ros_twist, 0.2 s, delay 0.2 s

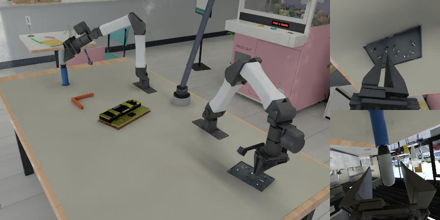R 435 -575 171, 70 -51 -50, 59 81 0, 75. L 180 672 39, 1 -1 -100, -40 -92 1, 11. Camera 965 1171 723, -52 -72 -45, -82 58 3

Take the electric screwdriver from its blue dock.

right_twist: {linear: {x: 0.035, y: -0.027, z: -0.001}, angular: {x: 0.00, y: 0.00, z: 0.00}}
right_gripper: {position: 0.075}
left_twist: {linear: {x: 0.000, y: 0.000, z: 0.000}, angular: {x: 0.00, y: 0.00, z: 0.00}}
left_gripper: {position: 0.011}
